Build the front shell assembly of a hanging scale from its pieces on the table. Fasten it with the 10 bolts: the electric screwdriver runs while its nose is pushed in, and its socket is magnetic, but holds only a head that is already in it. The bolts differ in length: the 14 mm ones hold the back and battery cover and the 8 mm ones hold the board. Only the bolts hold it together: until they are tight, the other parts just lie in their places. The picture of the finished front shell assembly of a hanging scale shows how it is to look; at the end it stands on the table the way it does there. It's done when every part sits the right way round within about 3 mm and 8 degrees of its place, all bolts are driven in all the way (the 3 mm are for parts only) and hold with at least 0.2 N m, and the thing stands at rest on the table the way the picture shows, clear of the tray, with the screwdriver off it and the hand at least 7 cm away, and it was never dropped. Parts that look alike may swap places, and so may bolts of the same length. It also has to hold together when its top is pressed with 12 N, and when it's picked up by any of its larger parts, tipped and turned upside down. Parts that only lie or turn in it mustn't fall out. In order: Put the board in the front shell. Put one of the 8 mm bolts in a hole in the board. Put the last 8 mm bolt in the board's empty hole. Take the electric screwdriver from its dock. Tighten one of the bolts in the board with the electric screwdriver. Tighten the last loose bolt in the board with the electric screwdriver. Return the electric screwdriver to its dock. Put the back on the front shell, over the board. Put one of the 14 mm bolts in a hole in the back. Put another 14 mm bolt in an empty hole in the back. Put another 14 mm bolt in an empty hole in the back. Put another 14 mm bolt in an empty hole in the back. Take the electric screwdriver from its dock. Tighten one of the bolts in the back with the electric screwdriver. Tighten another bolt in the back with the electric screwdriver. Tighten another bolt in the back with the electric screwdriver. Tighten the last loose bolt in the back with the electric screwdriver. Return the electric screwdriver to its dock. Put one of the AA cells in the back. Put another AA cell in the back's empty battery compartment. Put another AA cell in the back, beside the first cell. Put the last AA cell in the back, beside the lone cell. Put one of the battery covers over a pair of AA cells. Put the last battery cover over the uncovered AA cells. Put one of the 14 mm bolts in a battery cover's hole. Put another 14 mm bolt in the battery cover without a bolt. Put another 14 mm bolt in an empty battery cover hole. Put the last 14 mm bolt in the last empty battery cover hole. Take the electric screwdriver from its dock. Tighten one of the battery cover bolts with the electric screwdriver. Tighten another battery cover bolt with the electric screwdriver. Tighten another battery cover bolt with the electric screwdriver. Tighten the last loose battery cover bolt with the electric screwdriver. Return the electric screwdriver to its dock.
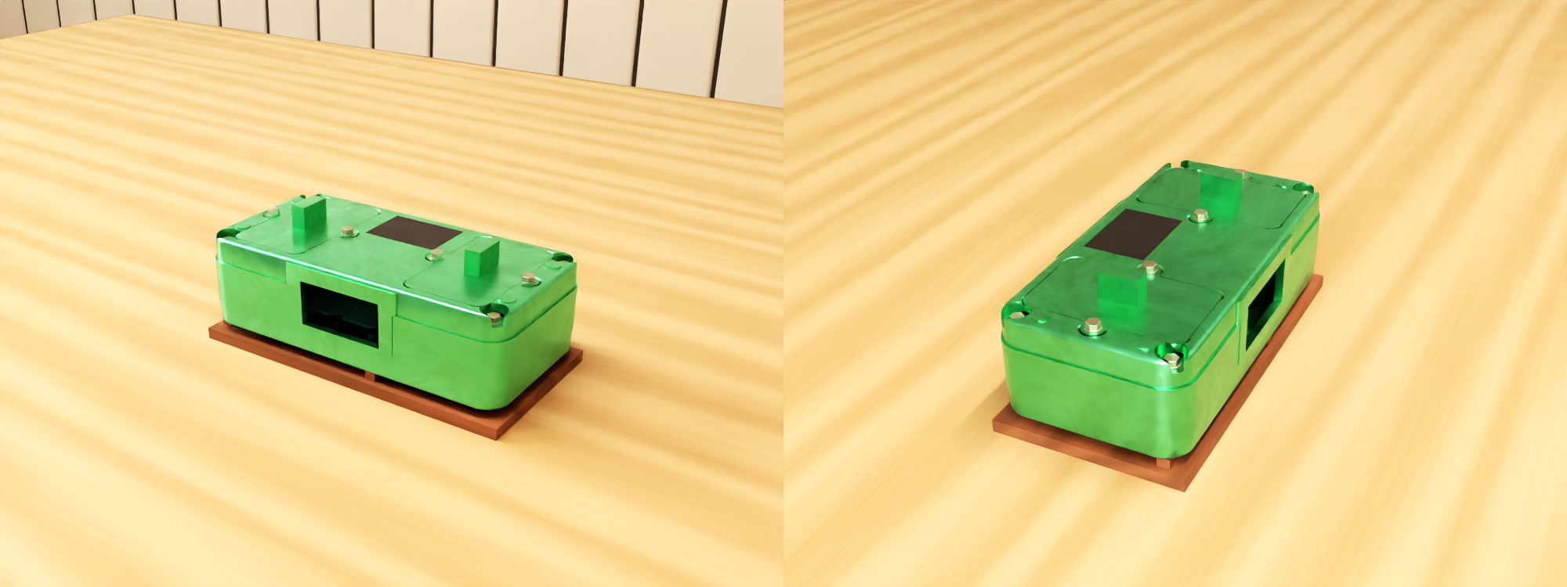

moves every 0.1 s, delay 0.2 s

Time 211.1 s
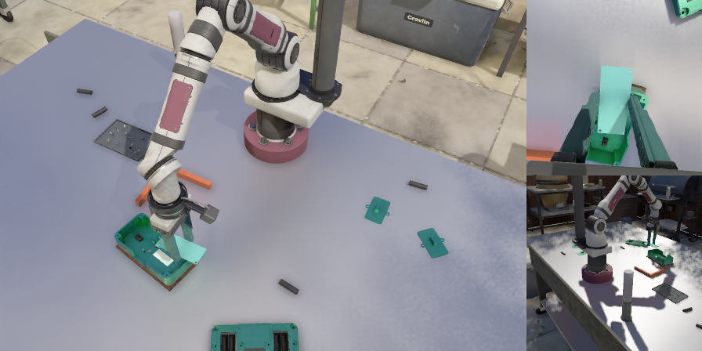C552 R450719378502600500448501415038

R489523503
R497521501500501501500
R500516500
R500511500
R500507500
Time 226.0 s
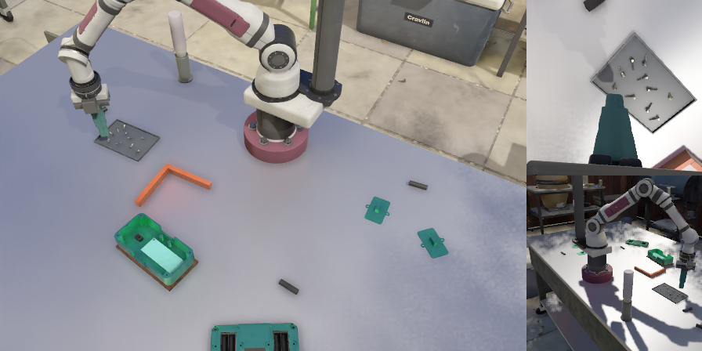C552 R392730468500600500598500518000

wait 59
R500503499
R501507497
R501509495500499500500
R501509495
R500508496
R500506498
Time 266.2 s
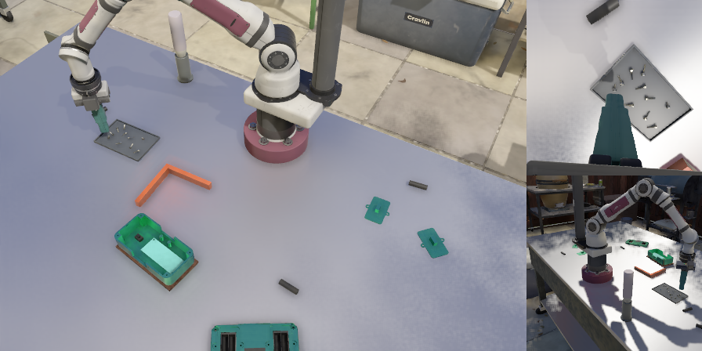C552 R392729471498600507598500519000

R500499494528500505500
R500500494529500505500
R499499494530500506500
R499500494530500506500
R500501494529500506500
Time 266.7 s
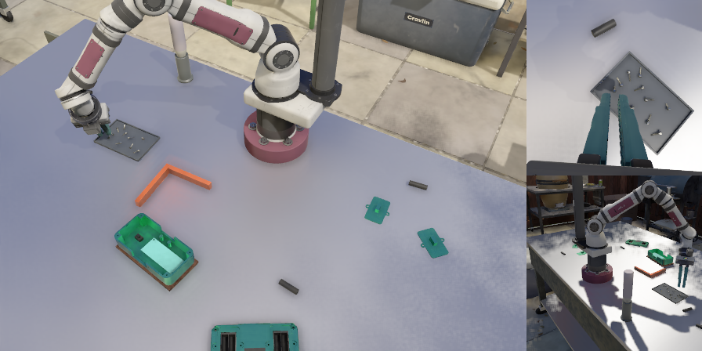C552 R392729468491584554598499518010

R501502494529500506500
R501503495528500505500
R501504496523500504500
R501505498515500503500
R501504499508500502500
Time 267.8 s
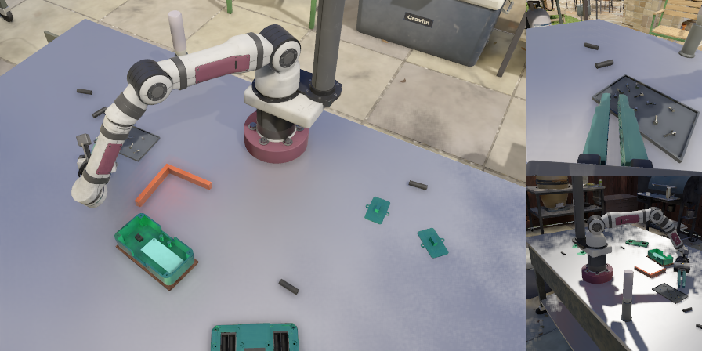C552 R392731465483534592598501518010

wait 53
R500500501
R500502505
R499504510
R498505513
R498505514
R499505512
R499504510
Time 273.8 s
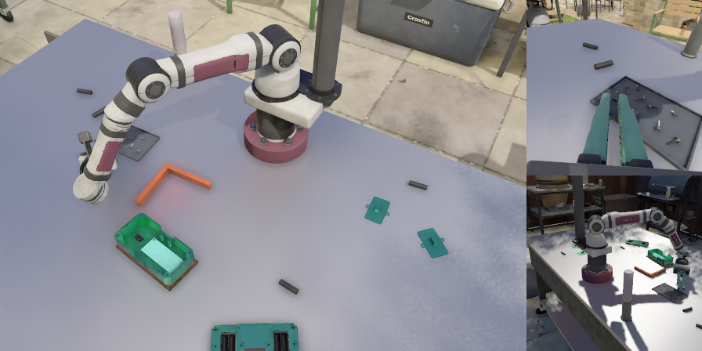C552 R392732469483534593598501518010

R499504507
R500504504500499500500
R500504502
R500503501
R500502500
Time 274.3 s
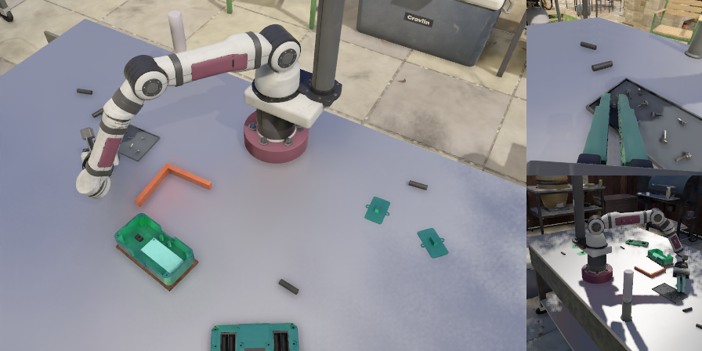C552 R391735473482534592598501519010

R500502500
hold
R500501500
hold
hold
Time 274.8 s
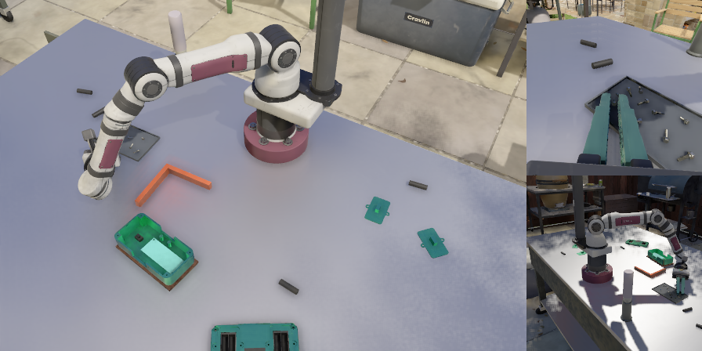C552 R391736473482534592598501519010

hold
hold
hold
hold
hold
hold
hold
hold
hold
R501500500
hold
R500500501
R500501501
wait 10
R500501500500500499497
hold
R500501500500500500497
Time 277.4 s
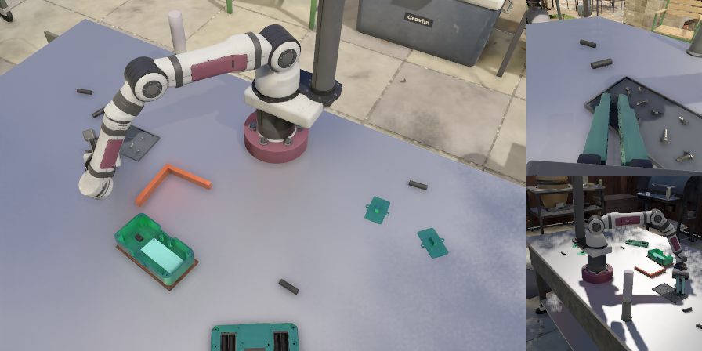C552 R391736474482534593598501519010

hold
R500501500499500500497
hold
hold
hold
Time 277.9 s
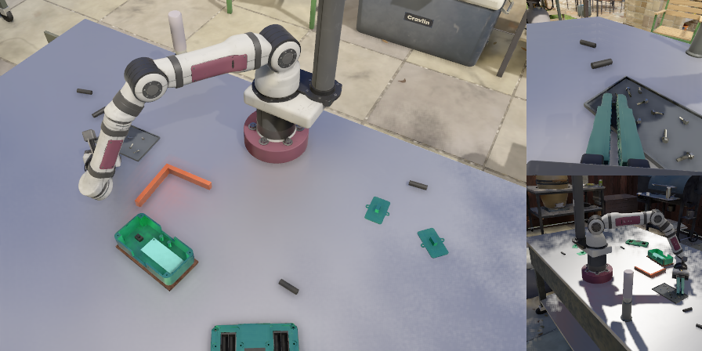C552 R391736474482534592598500519007

hold
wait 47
R500497500
R500492500
R500485499
R503479495498500498500
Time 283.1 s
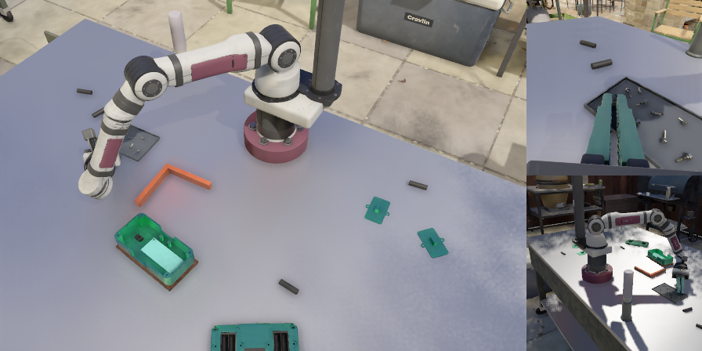C552 R391734474482534592598500519006

R507474485494499494500
R512474475490497490500
R518481464485495486500
R523489456482494484500
R525494452481493484500
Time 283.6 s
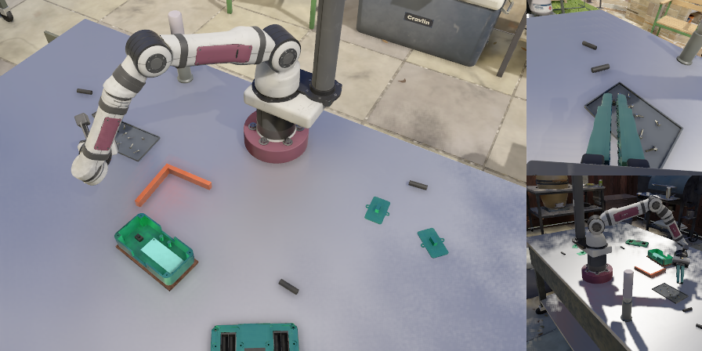C552 R397723463483550585596490524006

R526497451481492484500
R526499449480491484500
R526499448479490485500
R527498449479489486500
R527497449478488487500
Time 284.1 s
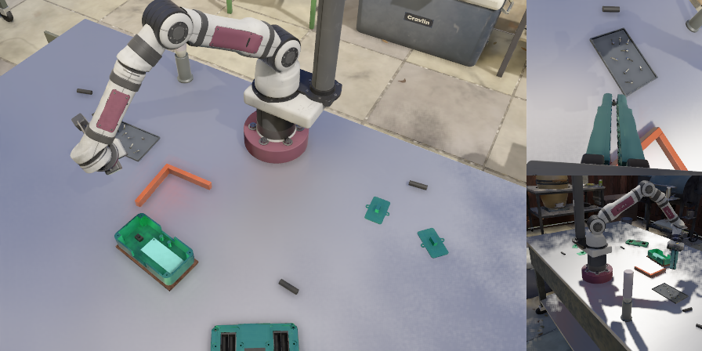C552 R411721436490580560585476546006

R527497448478487488500
R526497448477487489500
R527497448477487490500
R526498449477487492500
R524503452480487494500
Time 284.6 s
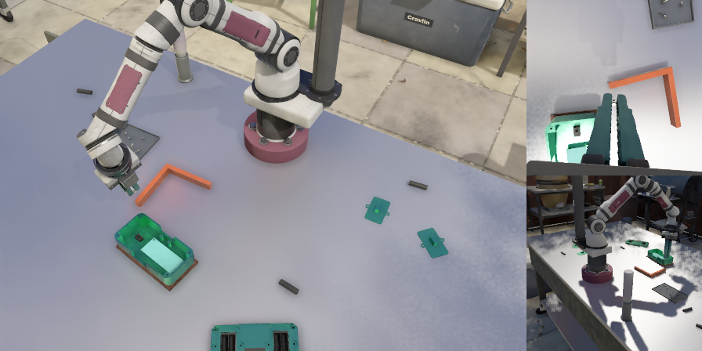C552 R425719409498597523566485573006

R520509460483490495500
R513517475489494497500
R506522487494497498500
R502521495
R501516499
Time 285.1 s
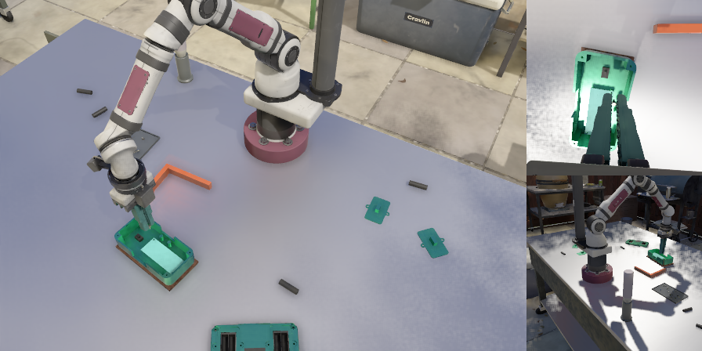C552 R434725392503600499553499585006

R500511500
R500507499
hold
hold
hold
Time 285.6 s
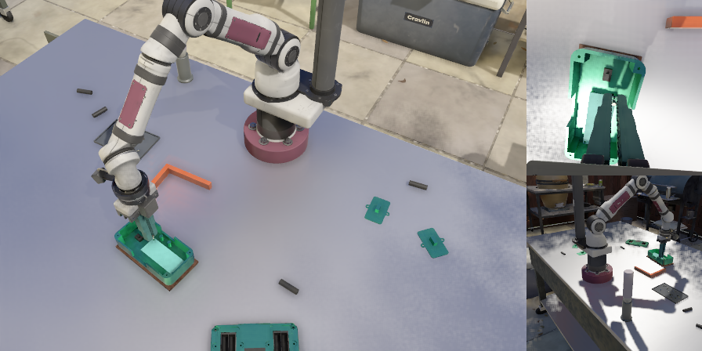C552 R434731391503600498553500585006

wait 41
R500501501
R500502501
R500503500
R500503500
R500502500
R500502500
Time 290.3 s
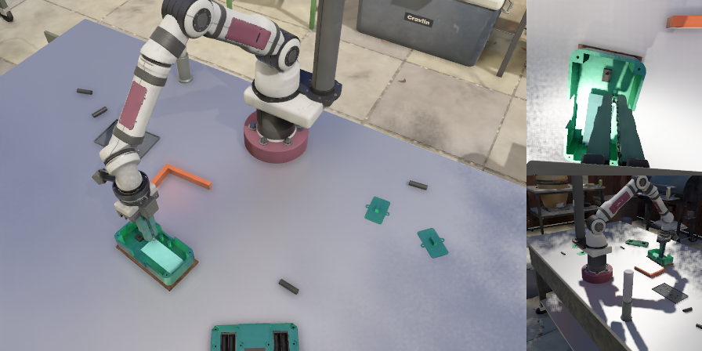C552 R434732391503600498553500585006

hold
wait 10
R500501500
R500502500
R500502500
R500502500
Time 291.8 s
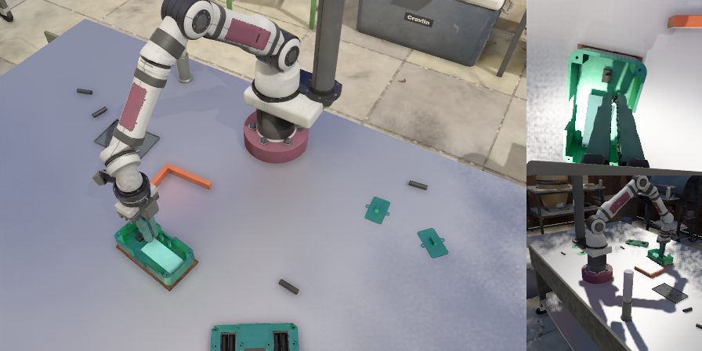C552 R434733391503600498553500585006

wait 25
R500501500500500500504
hold
hold
hold
hold
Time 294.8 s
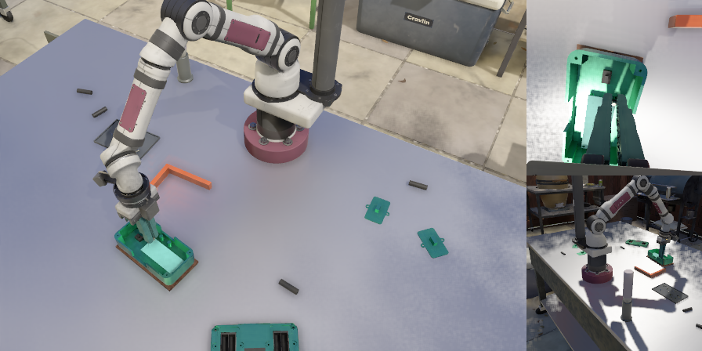C552 R434733391504600498553500585010

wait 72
R500498500
R500495500
R501489500
R500482500
R498476507502501502500
